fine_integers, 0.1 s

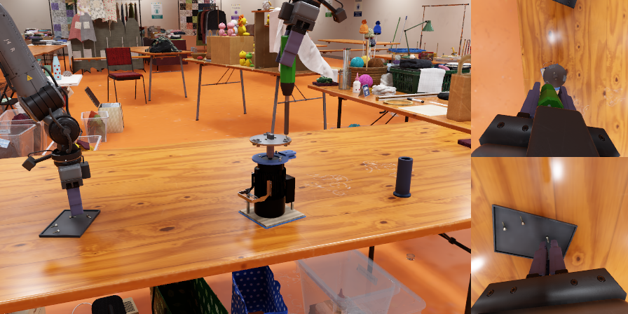R 59 -343 787, 1 5 -100, -98 20 0, 9. L 358 73 1151, -16 -30 -94, -88 48 -1, 37. Base. Camera 1160 -602 1236, -79 53 -29, 56 83 -1
5866,-34311,78666,-19654,23972,555,894,35788,7315,115085,14395,-24401,2614,3671,0,0,0

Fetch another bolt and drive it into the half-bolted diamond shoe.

5874,-34304,78671,-19662,23966,553,947,35872,7258,115088,14397,-24405,2615,0,6,-17,1
